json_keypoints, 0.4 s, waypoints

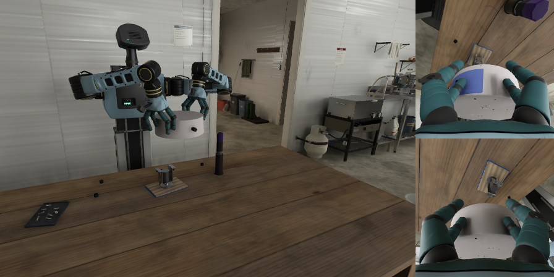R 525 18 1066, -15 20 -97, -83 -56 1, 70, tips 19 -43 131, 19 43 131, -19 43 131, -19 -43 131. L 387 216 1068, 14 -21 -97, 82 57 0, 70, tips 19 43 131, 19 -43 131, -19 -43 131, -19 43 131. Base. Camera 1442 -233 1320, -85 42 -30, 44 90 2
{"right": {"points": [542.7, -6.4, 1181.9, 562.1, 43.3, 1065.5, 488.1, -7.3, 1066.0], "thumb": [18.8, -42.9, 131.0], "index": [18.6, 42.9, 131.0], "middle": [-18.6, 42.8, 131.1], "ring": [-18.6, -42.9, 131.3]}, "left": {"points": [369.6, 240.9, 1184.3, 423.7, 241.4, 1068.2, 350.0, 190.5, 1068.2], "thumb": [18.5, 43.0, 131.2], "index": [18.6, -42.8, 131.1], "middle": [-18.6, -43.0, 131.1], "ring": [-18.6, 43.0, 131.1]}, "base": [0.0, 0.0, 0.000]}

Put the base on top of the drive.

{"right": {"points": [538.8, -1.8, 1183.2, 557.5, 49.0, 1067.1, 483.9, -2.2, 1067.4], "thumb": [18.8, -43.0, 131.0], "index": [18.6, 43.1, 131.4], "middle": [-18.6, 22.0, 129.1], "ring": [-18.6, -22.9, 128.3]}, "left": {"points": [371.5, 238.3, 1185.6, 426.3, 237.8, 1069.8, 352.7, 186.8, 1069.8], "thumb": [18.5, 43.2, 130.4], "index": [18.6, -43.3, 131.4], "middle": [-18.6, -23.3, 129.2], "ring": [-18.6, 24.2, 130.1]}, "base": [0.0, -12.6, 0.000]}
